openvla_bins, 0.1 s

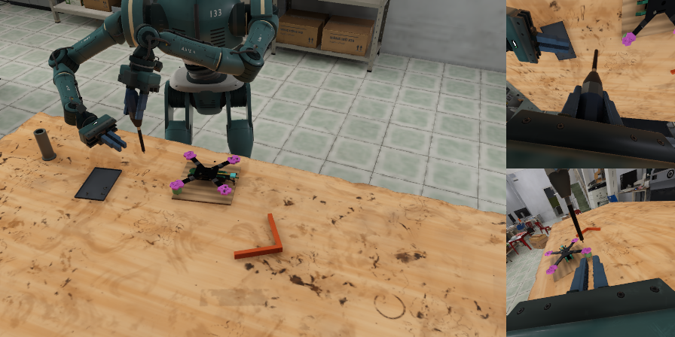R -408 -70 1295, 81 51 -30, -58 56 -60, 10. L -331 -154 1168, -25 93 28, 83 35 -43, 34. Base. Camera 905, 0 -77 -63

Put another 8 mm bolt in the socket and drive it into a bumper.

125 132 130 148 131 135 23 143 138 128 128 128 128 0 128 128 128
